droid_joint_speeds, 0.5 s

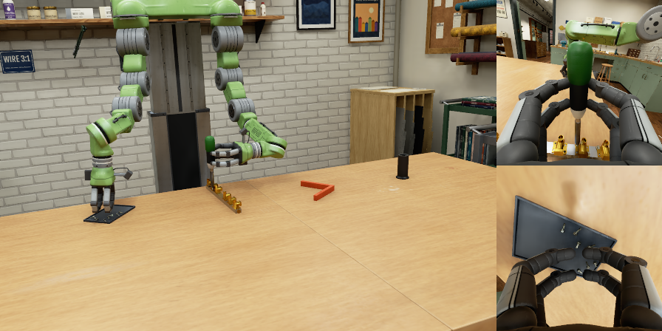R joints 21 14 36 41 29 -109 27, 540 -401 782, -2 -10 -100, 97 -23 0, 8, tips 18 -12 131, 18 12 131, -18 12 131, -18 -12 131. L joints 5 -3 33 45 126 -113 28, 482 -18 901, 5 -100 0, -99 -5 11, 22, tips 19 18 145, 18 -20 145, -18 -20 145, -18 18 145. Torso joints 728. Base. Camera 1921 -415 1242, -91 34 -25, 36 93 -5

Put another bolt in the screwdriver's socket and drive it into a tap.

[0.00, 0.00, 0.00, 0.00, 0.00, 0.00, 0.00, 0.93, 0.000, 0.000, 0.000, 0.000, 0.000, 0.000, 0.000, 0.000, 0.000, 0.000, 0.000, 0.000, 0.00, 0.02, -0.01, -0.02, 0.00, 0.00, -0.01, 0.94, 0.000, 0.000, 0.000, 0.000, 0.000, -0.002, 0.000, 0.000, 0.000, 0.000, -0.002, -0.002, 0.000, 0.000, 0.000, 0.000]
